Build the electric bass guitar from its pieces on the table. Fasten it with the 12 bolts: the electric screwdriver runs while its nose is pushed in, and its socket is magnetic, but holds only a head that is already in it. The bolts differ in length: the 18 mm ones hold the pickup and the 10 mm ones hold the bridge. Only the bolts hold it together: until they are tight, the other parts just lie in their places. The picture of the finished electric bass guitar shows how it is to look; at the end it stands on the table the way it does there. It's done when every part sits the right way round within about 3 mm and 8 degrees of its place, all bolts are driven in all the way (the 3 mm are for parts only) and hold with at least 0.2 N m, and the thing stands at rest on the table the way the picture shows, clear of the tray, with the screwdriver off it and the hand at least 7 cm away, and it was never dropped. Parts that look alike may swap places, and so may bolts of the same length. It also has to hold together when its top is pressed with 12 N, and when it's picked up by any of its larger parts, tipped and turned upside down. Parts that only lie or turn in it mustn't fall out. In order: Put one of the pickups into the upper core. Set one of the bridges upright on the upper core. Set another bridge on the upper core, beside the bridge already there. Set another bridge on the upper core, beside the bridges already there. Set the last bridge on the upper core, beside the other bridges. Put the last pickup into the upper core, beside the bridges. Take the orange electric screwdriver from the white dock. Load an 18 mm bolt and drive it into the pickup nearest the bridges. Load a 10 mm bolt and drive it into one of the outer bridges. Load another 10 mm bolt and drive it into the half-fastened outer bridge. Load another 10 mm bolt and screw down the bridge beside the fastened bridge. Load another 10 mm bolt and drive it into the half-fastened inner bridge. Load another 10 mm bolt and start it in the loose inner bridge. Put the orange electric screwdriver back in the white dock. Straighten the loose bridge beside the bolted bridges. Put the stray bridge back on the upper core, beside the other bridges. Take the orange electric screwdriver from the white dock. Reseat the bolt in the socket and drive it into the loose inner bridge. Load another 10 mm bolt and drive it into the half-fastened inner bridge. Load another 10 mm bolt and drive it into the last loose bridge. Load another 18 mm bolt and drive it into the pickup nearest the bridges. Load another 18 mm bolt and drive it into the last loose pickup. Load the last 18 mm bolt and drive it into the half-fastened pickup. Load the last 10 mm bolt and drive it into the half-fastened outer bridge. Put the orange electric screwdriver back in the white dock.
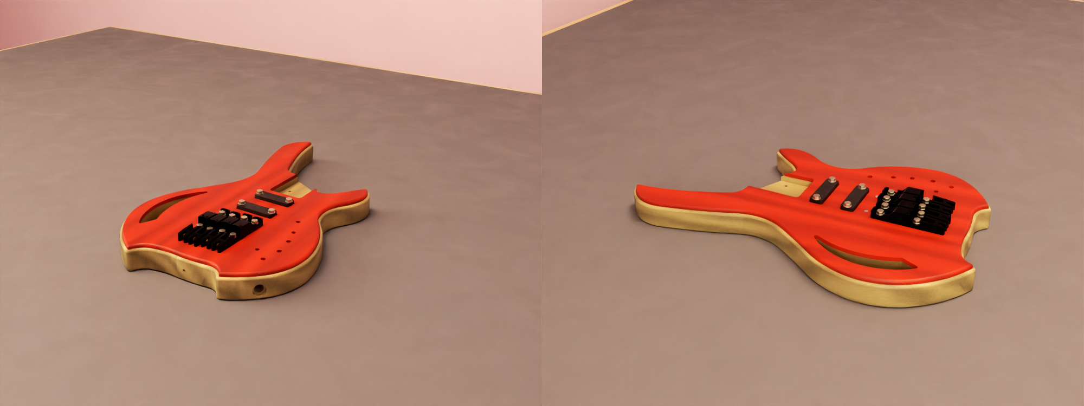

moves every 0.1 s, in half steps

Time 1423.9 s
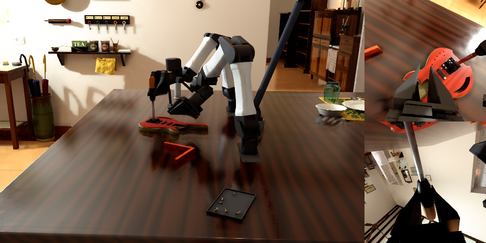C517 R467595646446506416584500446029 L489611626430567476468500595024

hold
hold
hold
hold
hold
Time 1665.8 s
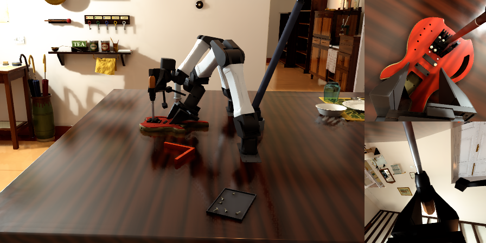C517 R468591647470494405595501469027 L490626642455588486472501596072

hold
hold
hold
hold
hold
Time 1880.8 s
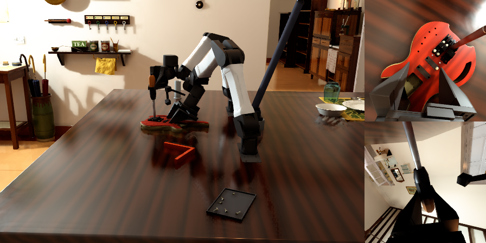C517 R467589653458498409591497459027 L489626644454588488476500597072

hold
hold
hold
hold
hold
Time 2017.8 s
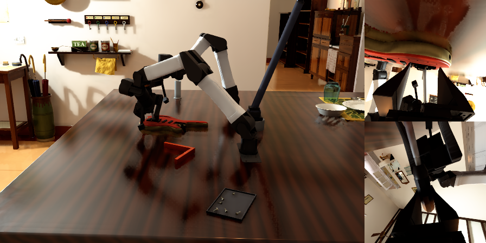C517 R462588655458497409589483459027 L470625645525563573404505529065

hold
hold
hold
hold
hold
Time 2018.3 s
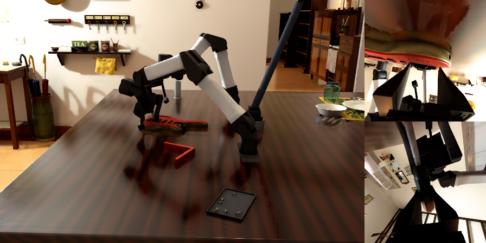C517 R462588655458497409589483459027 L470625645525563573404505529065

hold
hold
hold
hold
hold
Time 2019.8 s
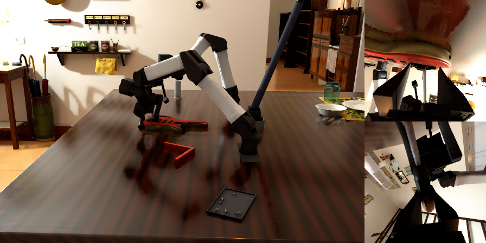C517 R462588655458497409589483459027 L470625645525563573404505529065

hold
hold
hold
hold
hold
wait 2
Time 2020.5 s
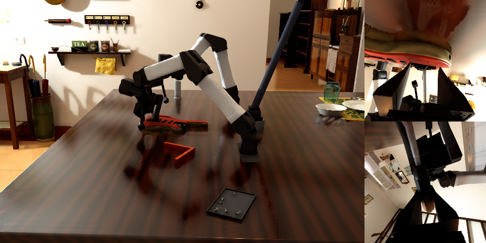C517 R462588655458497409589483459027 L470625645525563573404505529065

hold
hold
hold
hold
hold
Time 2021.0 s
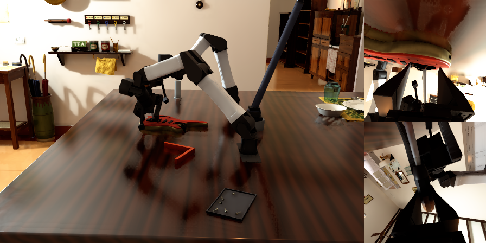C517 R462588655458497409589483459027 L470625645525563573404505529065

hold
hold
hold
hold
hold
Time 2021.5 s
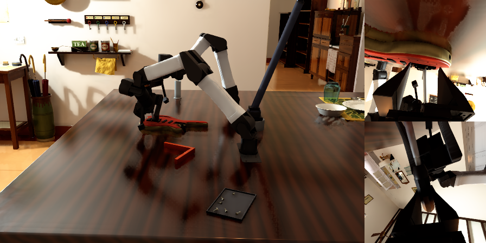C517 R462588655458497409589483459027 L470625645525563573404505529065

hold
hold
hold
hold
hold
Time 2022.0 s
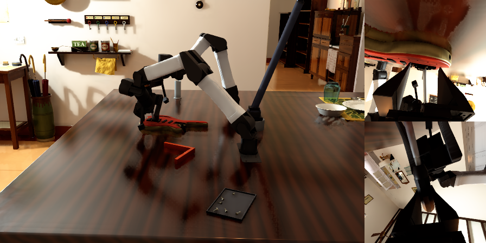C517 R462588655458497409589483459027 L470625645525563573404505529065

hold
hold
hold
hold
hold
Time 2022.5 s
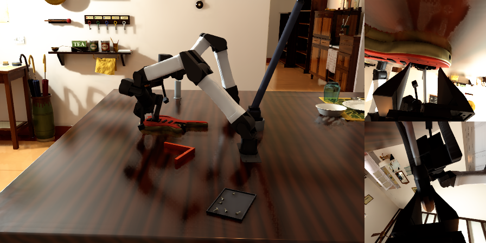C517 R462588655458497409589483459027 L470625645525563573404505529065

hold
hold
hold
hold
hold
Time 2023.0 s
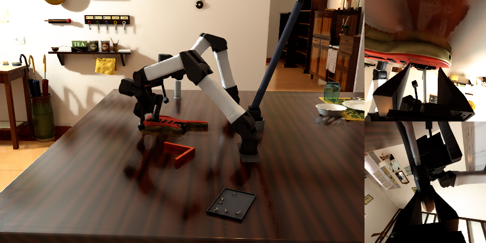C517 R462588655458497409589483459027 L470625645525563573404505529065

hold
hold
hold
hold
hold
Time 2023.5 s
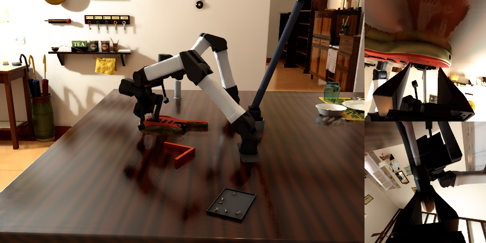C517 R462588655458497409589483459027 L470625645525563573404505529065

hold
hold
hold
hold
hold
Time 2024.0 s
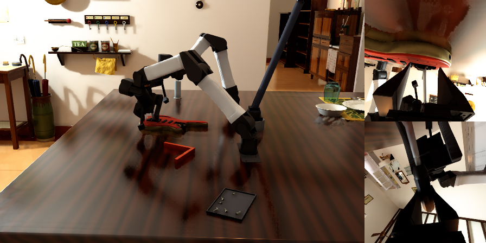C517 R462588655458497409589483459027 L470625645525563573404505529065

hold
hold
hold
hold
hold
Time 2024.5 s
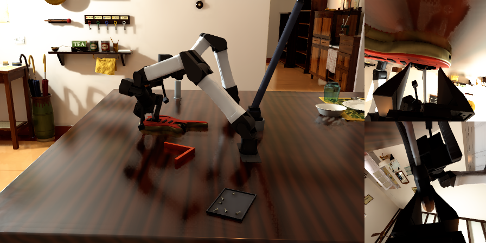C517 R462588655458497409589483459027 L470625645525563573404505529065

hold
hold
hold
hold
hold
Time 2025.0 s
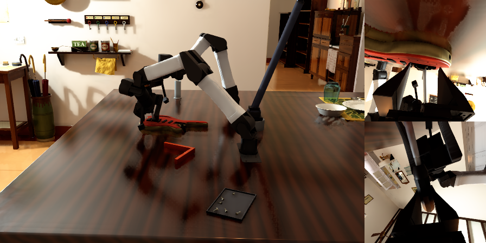C517 R462588655458497409589483459027 L470625645525563573404505529065

hold
hold
hold
hold
hold
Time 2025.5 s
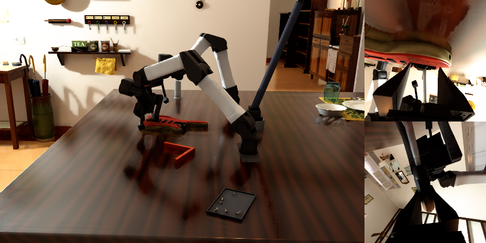C517 R462588655458497409589483459027 L470625645525563573404505529065

hold
hold
hold
hold
hold
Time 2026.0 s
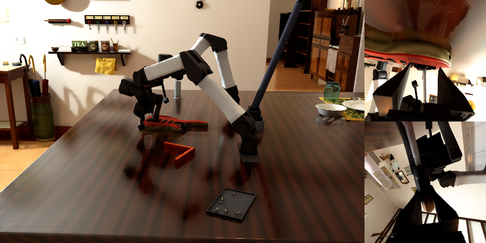C517 R462588655458497409589483459027 L470625645525563573404505529065

hold
hold
hold
hold
hold
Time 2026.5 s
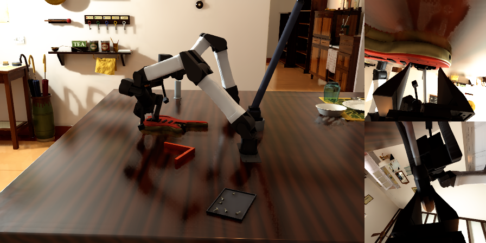C517 R462588655458497409589483459027 L470625645525563573404505529065

hold
hold
hold
hold
hold
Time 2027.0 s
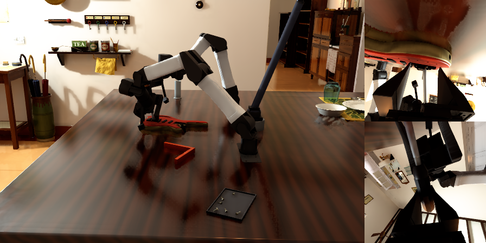C517 R462588655458497409589483459027 L470625645525563573404505529065

hold
hold
hold
hold
hold
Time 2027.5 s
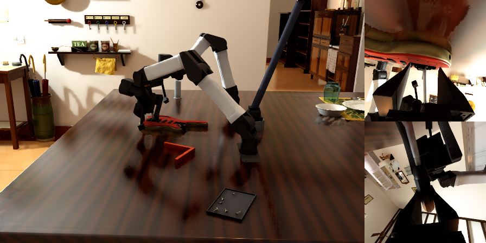C517 R462588655458497409589483459027 L470625645525563573404505529065

hold
hold
hold
hold
hold
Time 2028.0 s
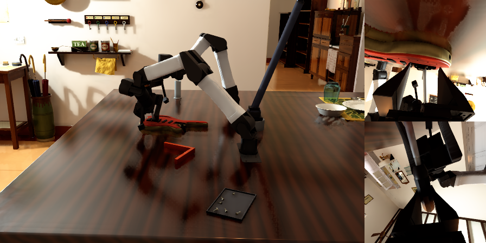C517 R462588655458497409589483459027 L470625645525563573404505529065

hold
hold
hold
hold
hold
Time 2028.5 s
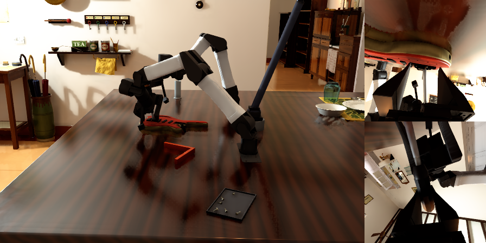C517 R462588655458497409589483459027 L470625645525563573404505529065

hold
hold
hold
hold
hold
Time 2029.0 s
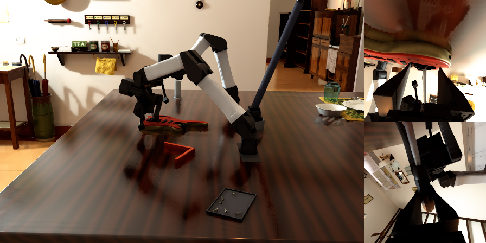C517 R462588655458497409589483459027 L470625645525563573404505529065

hold
hold
hold
hold
hold
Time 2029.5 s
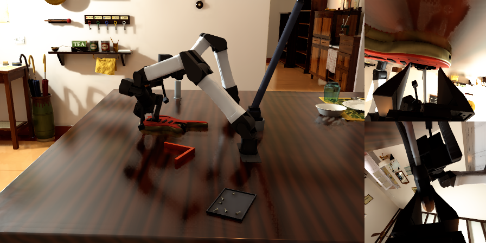C517 R462588655458497409589483459027 L470625645525563573404505529065

R499512497
R498504499500500500500
R498496499499500502500
R498492499499500504500
R498490499
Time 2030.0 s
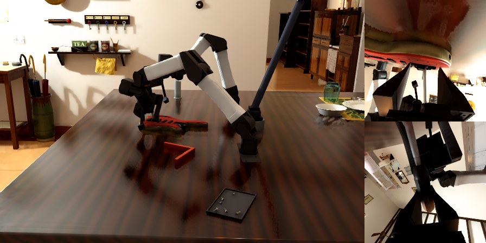C517 R462588655458497409589483459027 L470625645525563573404505529065

R498490499500502507500
R499488497500502510500
R501488498502502511500
R502488497504502512500
R502488497504502515500
